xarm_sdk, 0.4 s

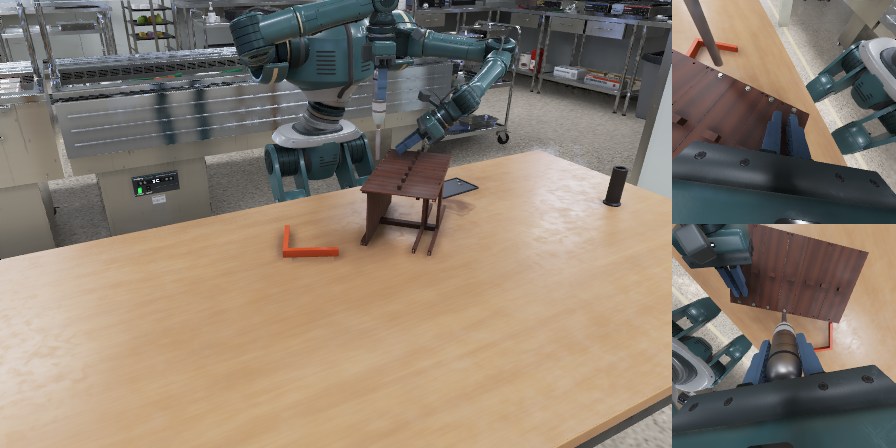R 410 -57 344, 1 1 -100, 93 -36 0, 34. L 354 52 170, -39 -67 -64, -86 50 0, 9. Base. Camera 1476 -726 621, -79 41 -45, 46 89 0
right.set_servo_cartesian([409.8, -57.4, 343.6, 179.9, -0.7, 69.0])
right.set_gripper_position(264)
left.set_servo_cartesian([353.5, 51.8, 170.5, -179.9, -50.5, -120.2])
left.set_gripper_position(71)
base.move(0.0, 0.0, 0.0)

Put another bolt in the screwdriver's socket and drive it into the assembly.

right.set_servo_cartesian([407.9, -51.2, 353.6, 179.9, -0.7, 69.0])
right.set_gripper_position(0)
left.set_servo_cartesian([352.6, 52.2, 169.5, -180.3, -50.1, -120.0])
left.set_gripper_position(74)
base.move(-0.1, 0.2, 0.0)
